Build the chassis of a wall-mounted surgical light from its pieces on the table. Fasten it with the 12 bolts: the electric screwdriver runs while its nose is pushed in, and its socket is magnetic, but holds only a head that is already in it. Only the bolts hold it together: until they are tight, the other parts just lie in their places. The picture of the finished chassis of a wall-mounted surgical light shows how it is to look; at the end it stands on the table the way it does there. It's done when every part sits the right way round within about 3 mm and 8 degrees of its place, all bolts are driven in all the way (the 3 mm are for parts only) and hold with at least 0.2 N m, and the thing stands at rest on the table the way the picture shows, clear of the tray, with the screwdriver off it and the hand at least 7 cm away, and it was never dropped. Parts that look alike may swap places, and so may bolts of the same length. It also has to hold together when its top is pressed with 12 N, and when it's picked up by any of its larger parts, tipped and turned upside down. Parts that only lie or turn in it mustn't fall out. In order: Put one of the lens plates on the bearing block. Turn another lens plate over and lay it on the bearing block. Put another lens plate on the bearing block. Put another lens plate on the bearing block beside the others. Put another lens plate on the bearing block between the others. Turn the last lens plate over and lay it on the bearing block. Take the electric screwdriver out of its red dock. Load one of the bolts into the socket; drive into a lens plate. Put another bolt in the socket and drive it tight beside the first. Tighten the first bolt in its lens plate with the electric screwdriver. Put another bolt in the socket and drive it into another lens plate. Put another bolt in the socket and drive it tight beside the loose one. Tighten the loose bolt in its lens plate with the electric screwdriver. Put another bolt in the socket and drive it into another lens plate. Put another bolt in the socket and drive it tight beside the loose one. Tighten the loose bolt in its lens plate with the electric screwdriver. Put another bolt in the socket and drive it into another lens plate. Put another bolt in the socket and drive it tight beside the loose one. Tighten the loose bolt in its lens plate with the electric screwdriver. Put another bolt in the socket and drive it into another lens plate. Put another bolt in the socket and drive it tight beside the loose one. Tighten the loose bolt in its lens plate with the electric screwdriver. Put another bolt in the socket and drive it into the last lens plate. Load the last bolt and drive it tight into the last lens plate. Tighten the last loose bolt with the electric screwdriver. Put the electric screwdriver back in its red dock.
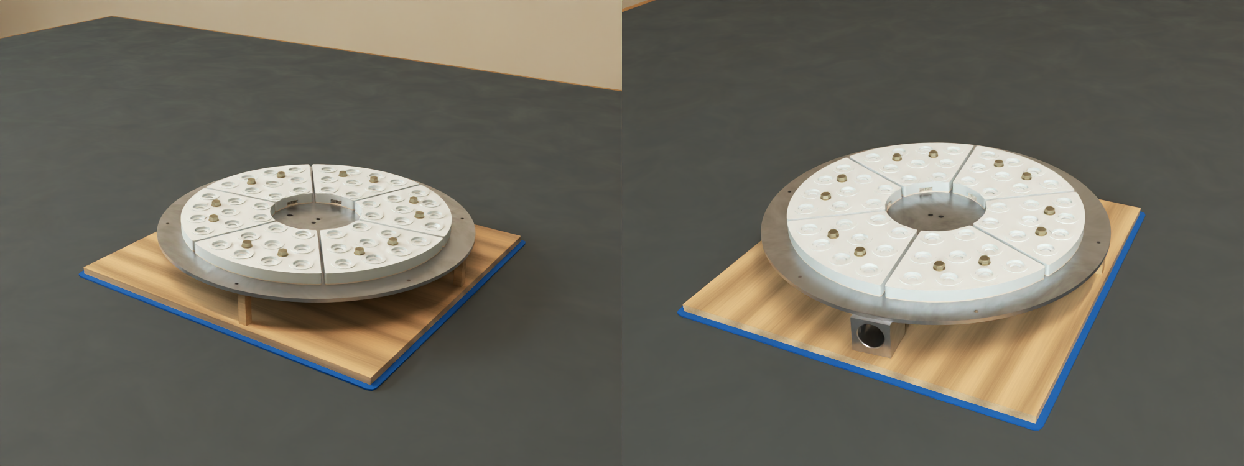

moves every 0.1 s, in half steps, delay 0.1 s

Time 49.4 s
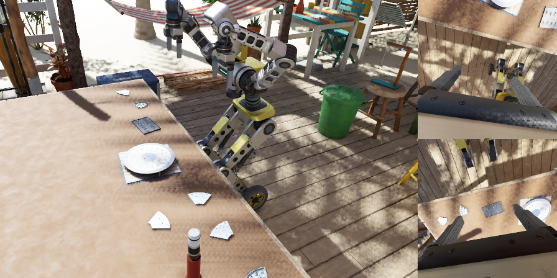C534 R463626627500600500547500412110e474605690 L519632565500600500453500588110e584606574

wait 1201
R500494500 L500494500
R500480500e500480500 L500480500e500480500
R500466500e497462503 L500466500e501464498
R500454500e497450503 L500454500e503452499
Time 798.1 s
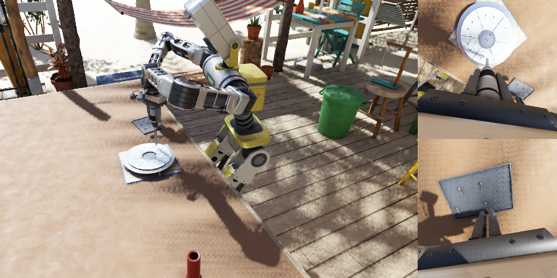C534 R432710614500600500439500580007e448627679 L449670545500600500418500558033e485609482

hold
hold
hold
hold
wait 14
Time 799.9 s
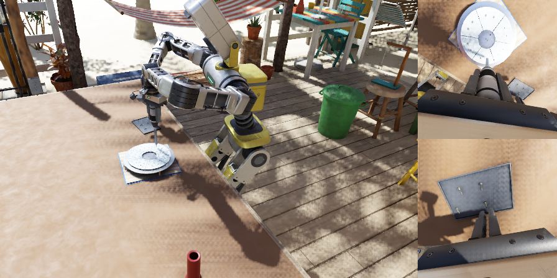C534 R432710614500600500439500580007e448627679 L449670545500600500418500558033e485609482

hold
hold
hold
hold
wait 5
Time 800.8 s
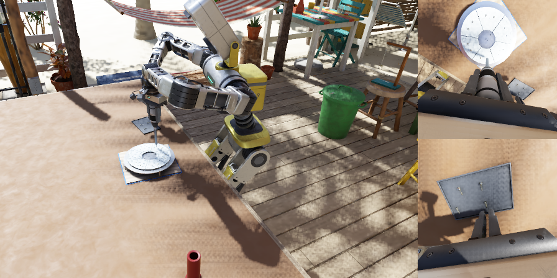C534 R432710614500600500439500580007e448627679 L449670545500600500418500558033e485609482

hold
hold
hold
hold
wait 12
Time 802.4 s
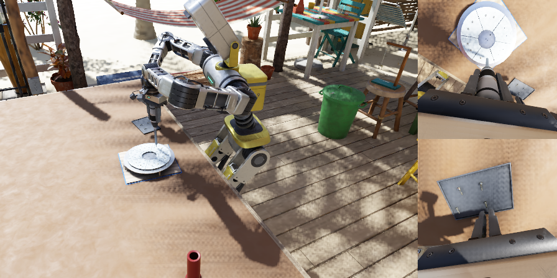C534 R432710614500600500439500580007e448627679 L449670545500600500418500558033e485609482

hold
hold
hold
hold
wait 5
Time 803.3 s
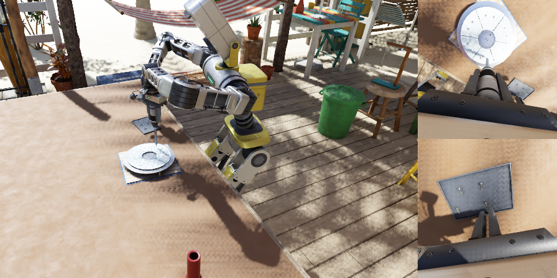C534 R432710614500600500439500580007e448627679 L449670545500600500418500558033e485609482

hold
hold
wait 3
R499502497 L501500503
R497506497 L502502505
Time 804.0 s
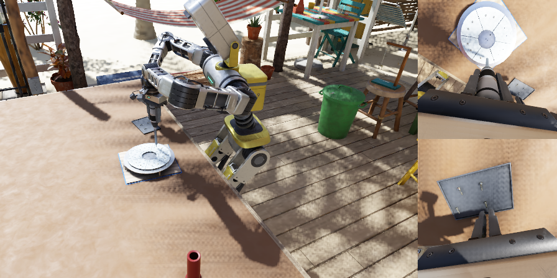C534 R432710614500600500439500580007e447627679 L449670545500600500418500558033e485609482

R496508499 L504502506
R494510498 L503502503
R495512496 L502502501
R497512497 L500504500
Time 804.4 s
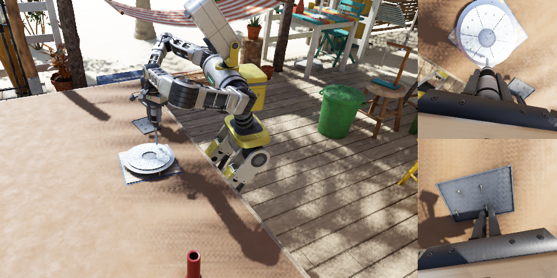C534 R431713614500600500439500580007e446628677 L450671546500600500418500558033e484609483

R498512499 L500504500
R498510499 L500504500
R500508500 L500504500
R500506500
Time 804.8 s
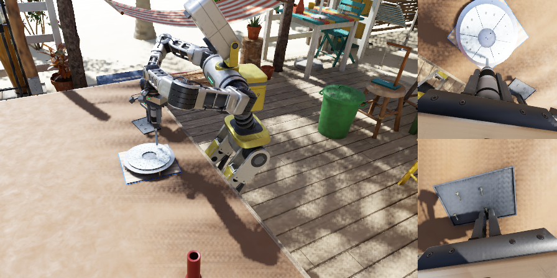C534 R430715613500600500439500580007e446629677 L450673546500600500418500558033e484610483

R500506500 L500502500
L500502500
R502502501500500500493 L502502501
L502502501
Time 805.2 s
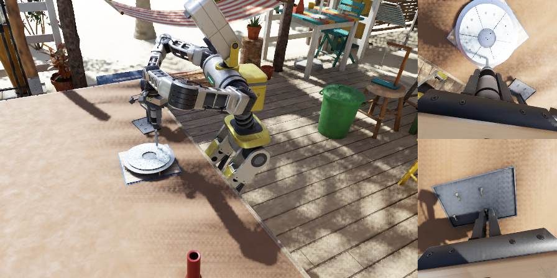C534 R430715613500600500439500580002e446629677 L450673546500600500418500558033e484610483

L500502500
L500504500
L500504500
L500506500
L500510500
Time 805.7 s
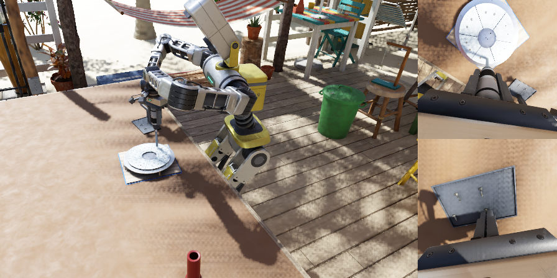C534 R430715613500600500439500580001e446629677 L450674546500600500418500558033e484610483

hold
L500508500
hold
hold
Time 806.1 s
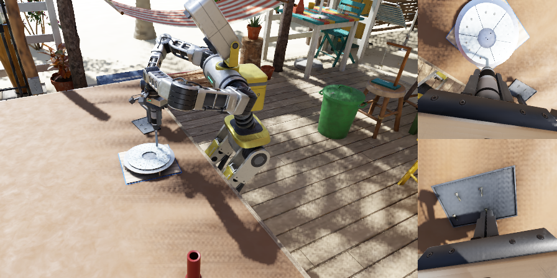C534 R430715613500600500439500580001e446629677 L450674546500600500418500558033e484611483

hold
hold
hold
hold
